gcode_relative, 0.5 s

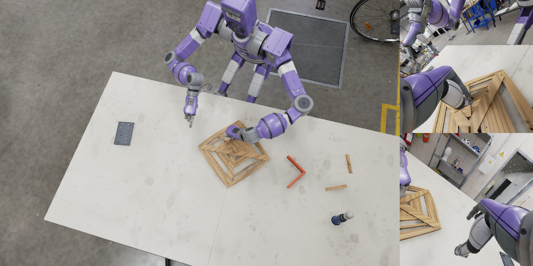R 560 -21 162, 24 9 -97, 91 33 26, 49, tips 15 3 124, 15 90 125, 6 44 74, -10 40 66. L 496 203 77, 2 -1 -100, 13 99 -1, 0, tips 15 -38 125, 16 -54 126, 7 -43 68, -10 -41 61. Base. Camera 1137 464 1689, -32 -24 -92, -54 84 -3

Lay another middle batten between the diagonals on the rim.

T1 G91 G1 X0.0 Y0.0 Z0.0 A0.0 B0.0 C0.0 S48.5
M100 (base) -28.3 76.0 -5.1
